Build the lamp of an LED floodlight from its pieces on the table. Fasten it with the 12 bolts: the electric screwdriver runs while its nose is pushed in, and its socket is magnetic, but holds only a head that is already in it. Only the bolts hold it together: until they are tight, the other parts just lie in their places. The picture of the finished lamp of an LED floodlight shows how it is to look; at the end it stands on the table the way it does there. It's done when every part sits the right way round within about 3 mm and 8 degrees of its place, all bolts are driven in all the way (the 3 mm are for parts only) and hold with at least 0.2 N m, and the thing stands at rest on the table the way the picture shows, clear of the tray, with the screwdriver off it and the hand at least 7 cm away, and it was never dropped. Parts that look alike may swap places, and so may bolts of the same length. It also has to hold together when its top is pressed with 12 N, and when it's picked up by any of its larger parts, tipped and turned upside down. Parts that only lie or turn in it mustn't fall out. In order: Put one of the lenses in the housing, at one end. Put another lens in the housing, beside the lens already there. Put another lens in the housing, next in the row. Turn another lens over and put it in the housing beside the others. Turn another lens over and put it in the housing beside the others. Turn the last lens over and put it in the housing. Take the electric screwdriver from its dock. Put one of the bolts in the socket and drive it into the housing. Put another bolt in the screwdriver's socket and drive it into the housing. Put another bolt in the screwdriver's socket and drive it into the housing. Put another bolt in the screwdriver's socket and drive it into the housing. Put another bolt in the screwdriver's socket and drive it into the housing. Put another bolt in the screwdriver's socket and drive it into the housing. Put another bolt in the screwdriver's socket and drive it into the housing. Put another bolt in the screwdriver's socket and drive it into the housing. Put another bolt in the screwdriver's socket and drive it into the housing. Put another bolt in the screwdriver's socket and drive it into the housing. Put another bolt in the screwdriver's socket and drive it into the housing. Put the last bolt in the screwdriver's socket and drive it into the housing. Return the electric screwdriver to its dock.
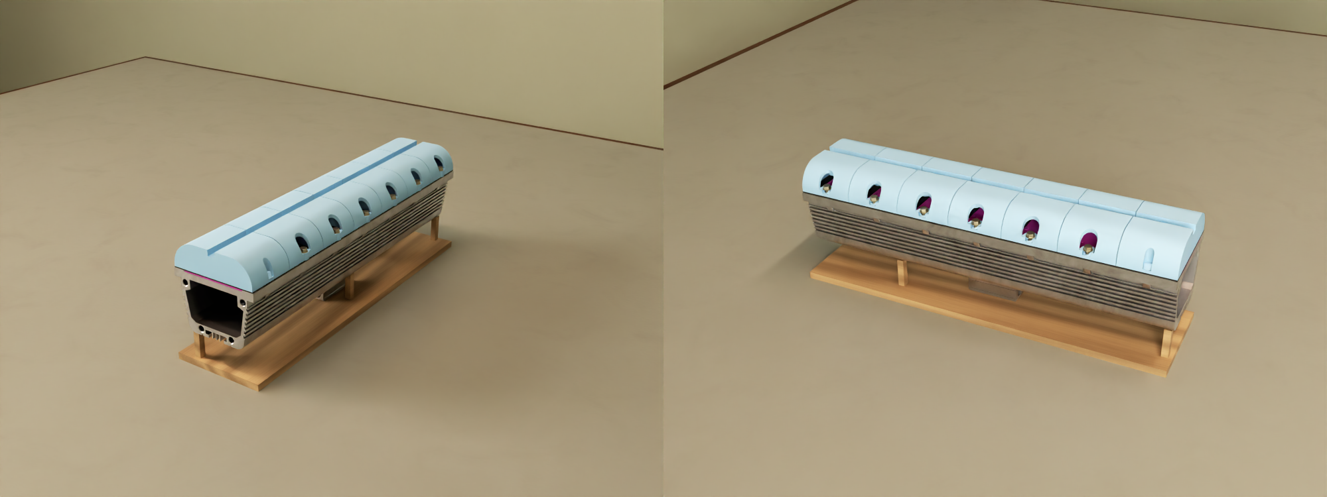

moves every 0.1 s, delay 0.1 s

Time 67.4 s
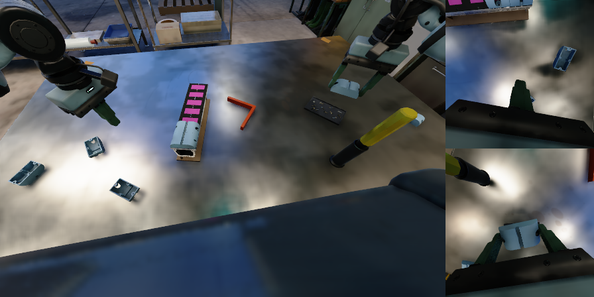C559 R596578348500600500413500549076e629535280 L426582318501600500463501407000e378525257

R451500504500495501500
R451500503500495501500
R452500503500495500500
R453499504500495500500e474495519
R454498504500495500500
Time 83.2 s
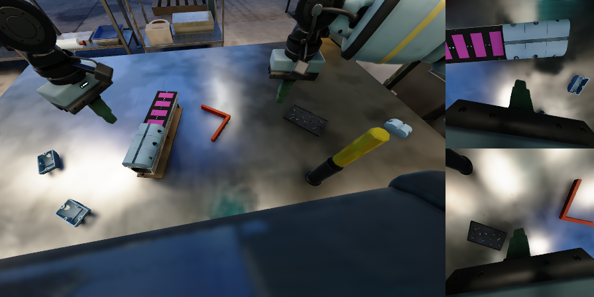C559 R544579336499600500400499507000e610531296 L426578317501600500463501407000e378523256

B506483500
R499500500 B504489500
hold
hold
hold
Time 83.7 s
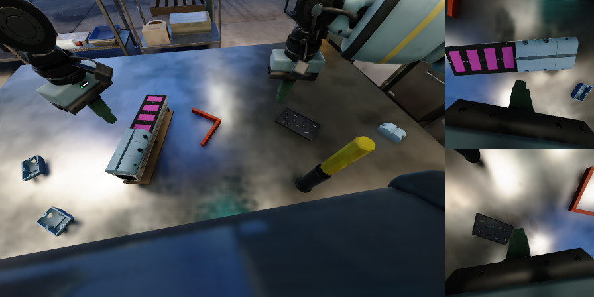C559 R544579336499600500400499507000e609531296 L426578317501600500463501407000e377523256

hold
hold
hold
hold
hold
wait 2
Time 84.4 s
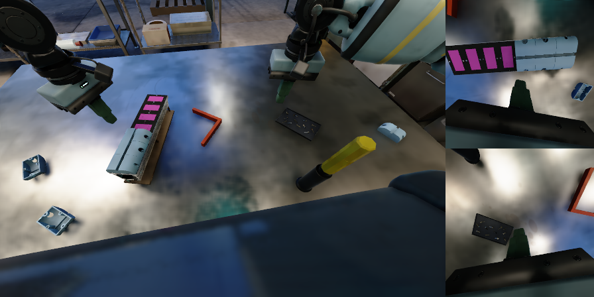C559 R545579336499600500400499507000e610531296 L426578317501600500463501407000e378523256

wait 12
R504501500500501500500
R509502500500502500500
R520503499500504500500
R530504498500507500540
R538505497500509500540
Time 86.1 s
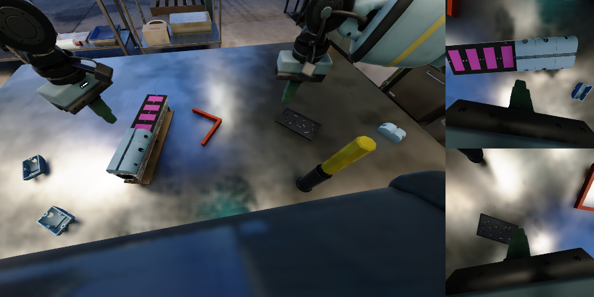C559 R551579336500600500401500512000e613531294 L426578317501600500463501407000e378523256

R542507497500510500540
R544507497500511500540
R545507498500512500540
R547508498500511500540e523502475
R548509499500511499540
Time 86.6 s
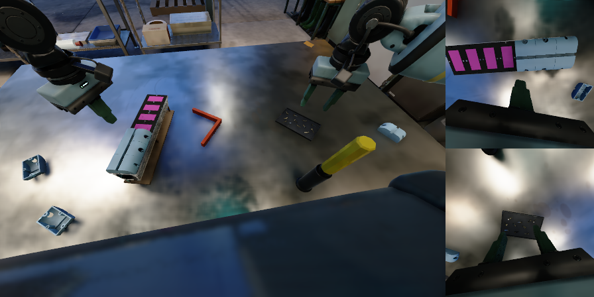C559 R575583334499600501405499532062e628535281 L426578317501600500463501407000e378523256

R550509499500511499528
R551510498499511500500
R552509497500511500500
R551507497500511500500
R550507497500512500500
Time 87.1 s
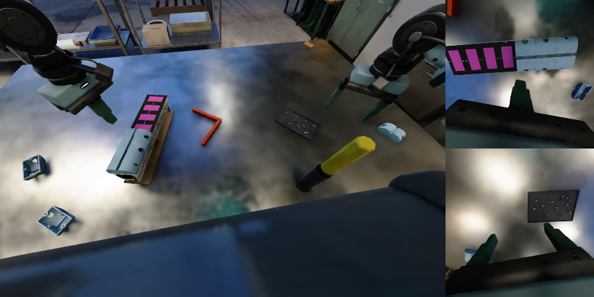C559 R603588333500600500414499551098e638537267 L426579317501600500463501407000e378523256

R549507498500512499500
R549507498500511499500
R549508498500511500500
R549508497500511500500
R548508497500511499500
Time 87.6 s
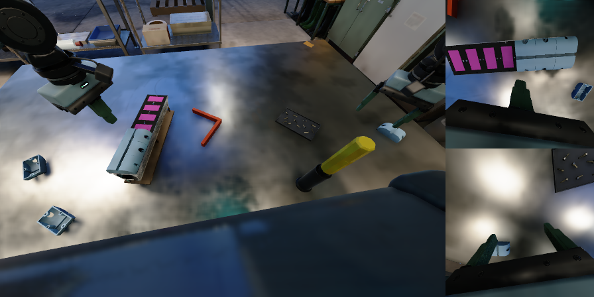C559 R630592331499600500427499569098e643539257 L426578317501600500463501407000e378523256

R546508498500511499500
R545509499500511500500
R540510499500510500500
R533510500501508499500
R522511501501505499500
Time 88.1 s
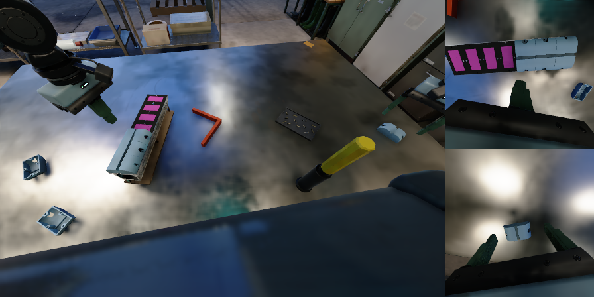C559 R654598330499600500443500582098e644540254 L426578317501600500463501407000e378523256

R513511500500503499500
R506509500
R502506500
hold
R500501500
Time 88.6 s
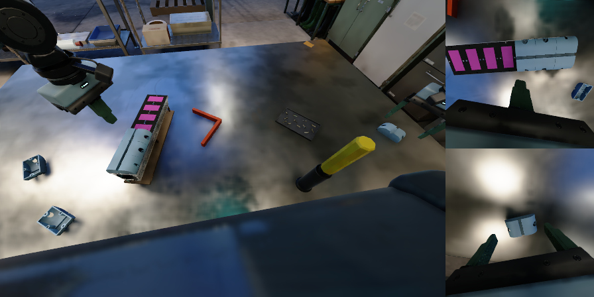C559 R659602330500600500446500584098e644541255 L426578317501600500463501407000e378523256

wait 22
R500501501
R500503501
R500507502
R500511502
R500514501
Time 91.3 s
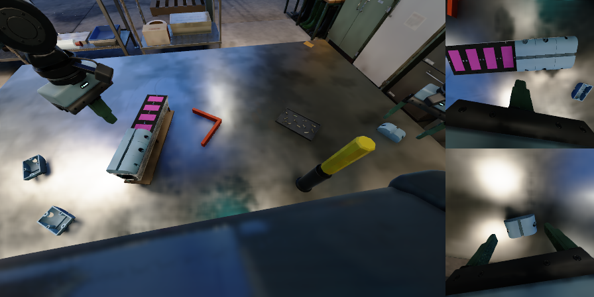C559 R659604331500600500446500584098e644541256 L426578317501600500463501407000e378523256

R500516501
R500516501
R500515501
R500511500
R500506500
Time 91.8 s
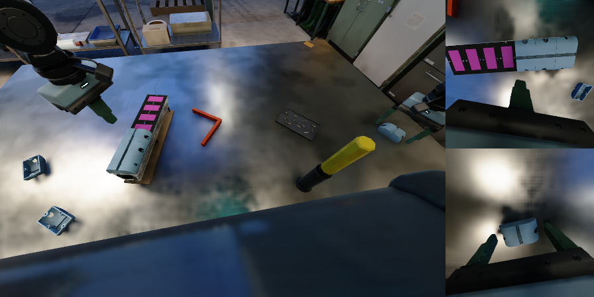C559 R659612331500600500446500584098e643543258 L426578317501600500463501407000e378523256

R500503500
hold
hold
R500501500500500500460
R500501500500500500460
R500501500500500500460
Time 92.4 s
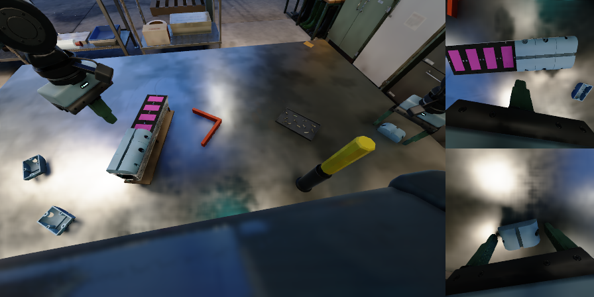C559 R659614331500600500446500584097e643543258 L426579317501600500463501407000e378523256

R499501500500500500460
R500501500500500500490
R500501500500499501490
R500501501500499500490
R500501501500500500500
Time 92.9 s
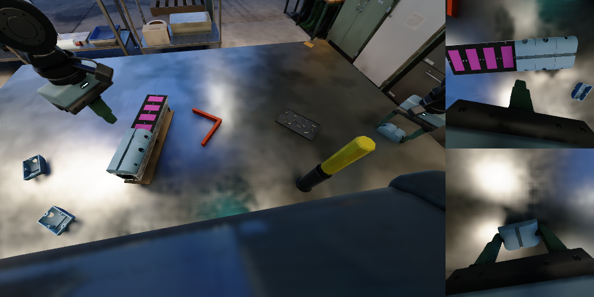C559 R659614331500600500445500584076e643543258 L426579317501600500463501407000e378523257

hold
R500501500
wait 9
R500498500
R500495500
R499488501
R498481500
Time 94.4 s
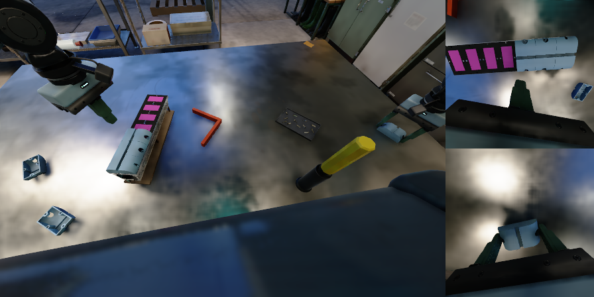C559 R659613331500600500445500584076e643543257 L426578317501600500463501407000e378523256

R492477499
R485476498
R475478498
R466482496
R459484494
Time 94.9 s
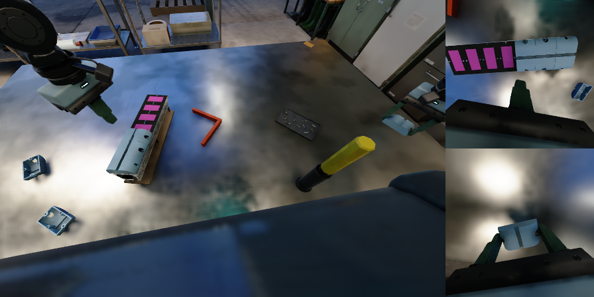C559 R652601331500600501445500584076e644541254 L426578317501600500463501407000e378523256

R454485493
R454484493
R455484494
R454485495
R454485494
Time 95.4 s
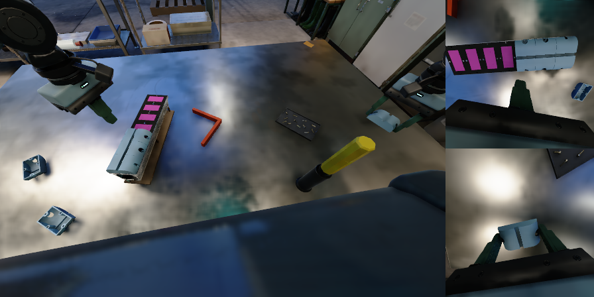C559 R628592328501600501445500584076e645540253 L426578317501600500463501407000e378523257

R454485494
R455485495e494495514
R456486495
R456487495
R461489495
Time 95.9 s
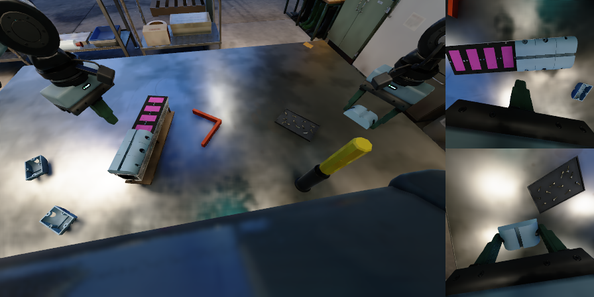C559 R603585325500600501445499584076e642540260 L426580318501600501463501407000e378523257

R467488496e491495517
R477492497 Le500503500
R488495499e496497507
R495497500 Le500502500
Re500496501
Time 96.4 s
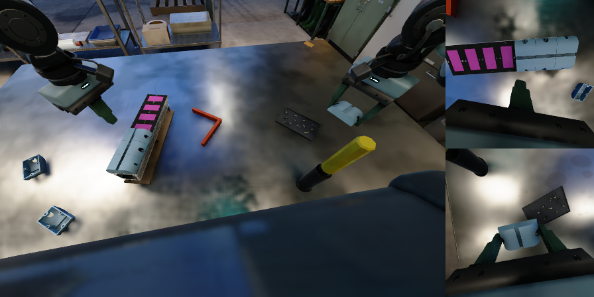C559 R588580323500600500445500584076e638538267 L426579317501600500463500407000e378523257

hold
hold
hold
hold
B500502500
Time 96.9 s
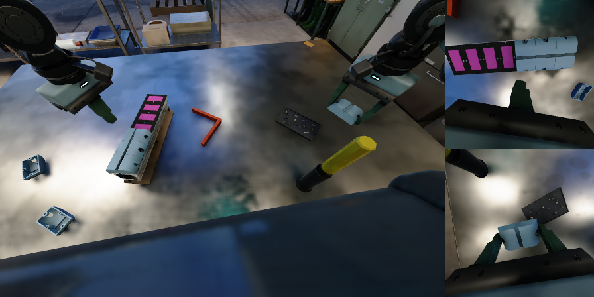C559 R588578323500600501445500584076e638536267 L426578317501600500463501407000e378522256

B500505500
B500509500
B500512500
B500515501
B500518501
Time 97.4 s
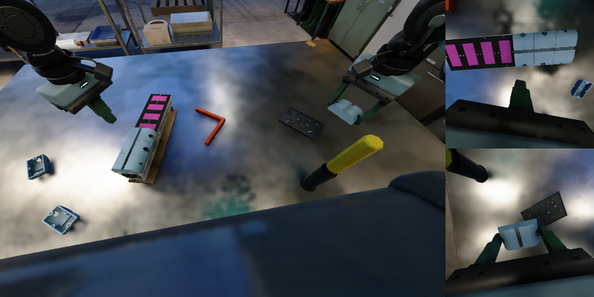C559 R588578323500600501445500584076e639537267 L426578317501600500463501407000e379522256

B500522500
B500524500
B500527501
B500529501
B500531500
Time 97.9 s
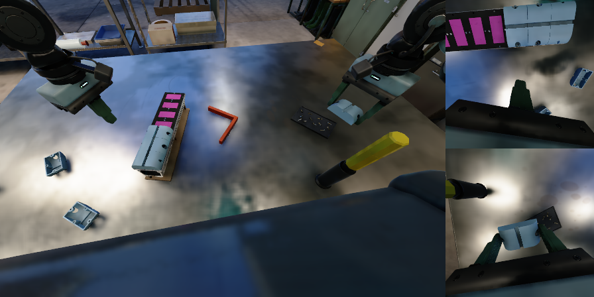C559 R587578323500600501445500584076e640537267 L426578317501600500463501407000e379522257

B501533500
B501535501
B500536501
B500537501
B500538501
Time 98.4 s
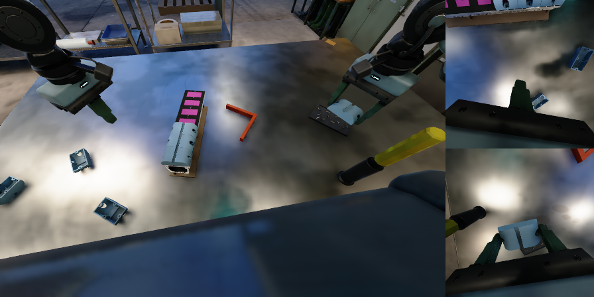C559 R588578323500600501445500584076e640536267 L426578317501600500463501407000e380522257

B500538501
B500538501
B500539501
B500539501
B500537501
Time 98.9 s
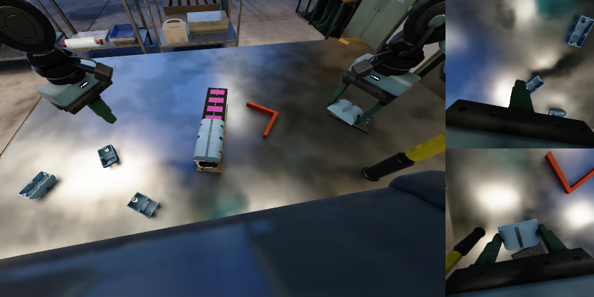C559 R587578323500600501445500584076e640537267 L426578317501600500463501407000e380522257

B500536500
B500535500
B500534501
B501532501
B501529501
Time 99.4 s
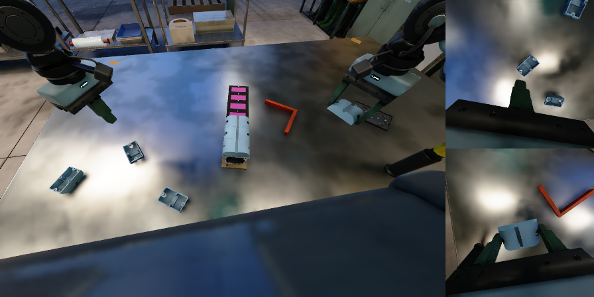C559 R588578323500600501445500584076e640537267 L426578317501600500463501407000e380522257

B500527501
B500525500
B500522500
B500519500
B500516501
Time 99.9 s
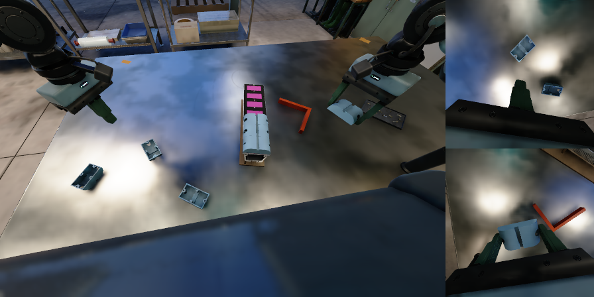C559 R588578323500600501445500584076e640537267 L426578317501600500463501407000e379522257

B500513500
B500509500
B500506500
hold
hold
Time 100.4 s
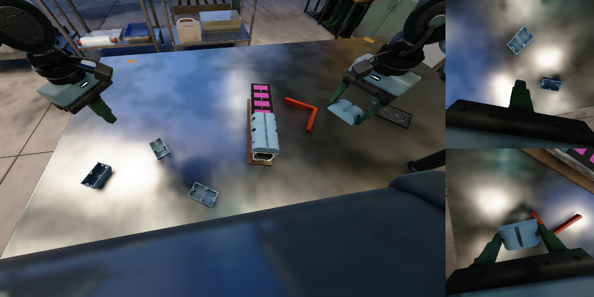C559 R588578323500600501445500584076e639537267 L426578317501600500463501407000e378522256

hold
hold
hold
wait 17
R499500500500501500500
R496499502500505500500
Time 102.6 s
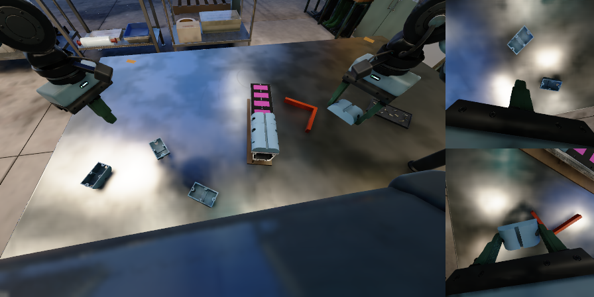C559 R588578323500600501446500584076e638537267 L426578317501600500463501407000e378522256

R490499504500512500500
R482500505500521500500
R475501507500529500500
R469500510500537500500
R466500512500541500500
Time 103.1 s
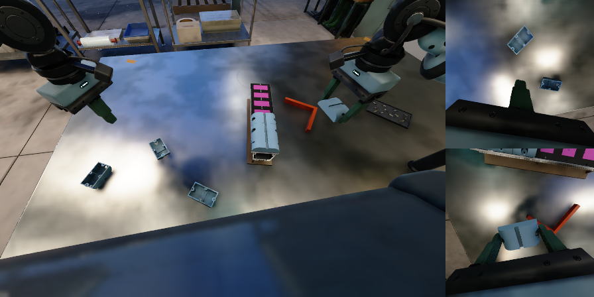C559 R578578326500600500480500598076e634536273 L426578317501600500463501407000e378522256

R465501512500543500500e478496525
R464502511501543500500 Le500500500
R464502510501543500500e476496523
R465501510500543500500
R464498512500544501500
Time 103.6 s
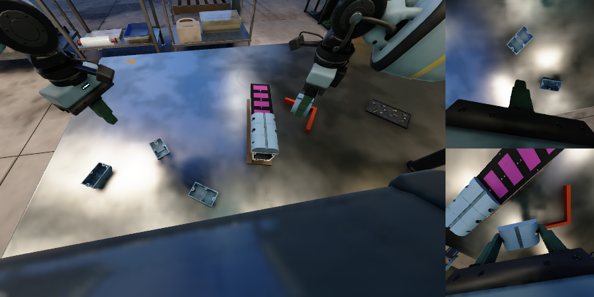C559 R559580333501600501558499582076e622537287 L426579317501600501463501407000e378523257

R464502512500543501500
R464500512501543500500e471495520
R466501511500542500500
R471503510500536500500
R477505509500528500500
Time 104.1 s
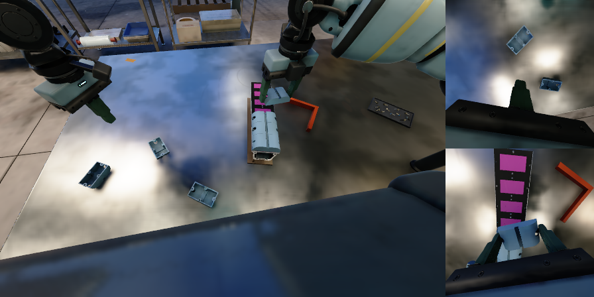C559 R540578339500600500599500515076e606532298 L426577317501600500463501407000e378522256

R486511505500518500500
R494511503501510500500
R499508501
R500504500
R500502500
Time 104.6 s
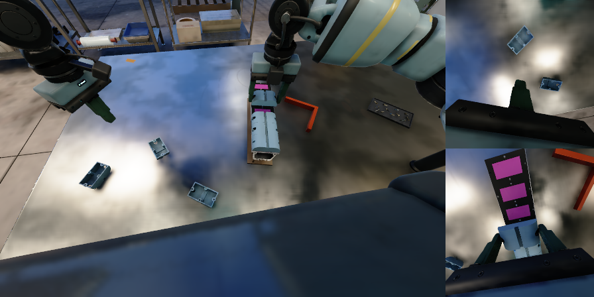C559 R535583341500600500600500491076e600534301 L426577317501600500463501407000e378522256

hold
hold
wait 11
R501503499499501500500
R502507497
R502512495
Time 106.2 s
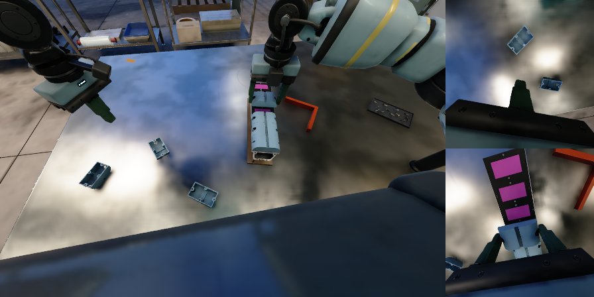C559 R535584341500600500600500490076e600535301 L426577317501600500463501407000e378522256

R501515493
R501513494
R500509496
R500507498
R501505500
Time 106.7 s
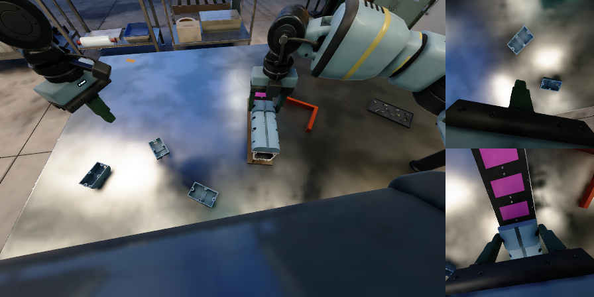C559 R535590338500600500600500490076e602538300 L426577317501600500463501407000e378522256

R501503500
R501502500
R500502500
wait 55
R500501500500500500516
hold
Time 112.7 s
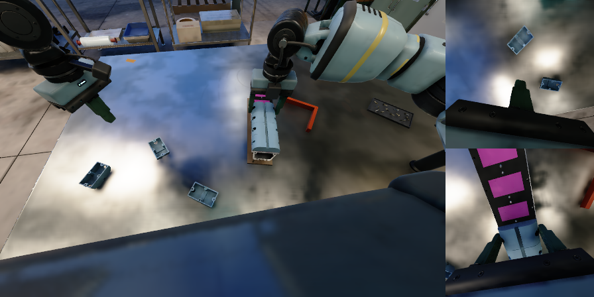C559 R536591338500600500600500490076e602539300 L426577317501600500463501407000e378522256

hold
hold
R500499500 L503501498
R501496500 L507502495
R501490500 L515504490
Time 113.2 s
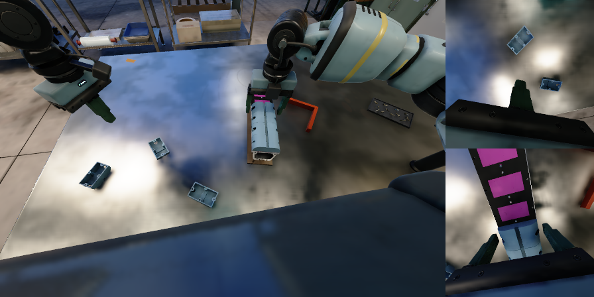C559 R536591338500600500600500490092e602539300 L427577316501600500463501407000e378522256

R500483500 L524507483500501500500
R503478499 L532509478500501500540
R510476498 L538511474500501500540
R517479497500500500460 L541512473499502500540e512497512
R521484496500500500460e516492491 L541511473499502500540
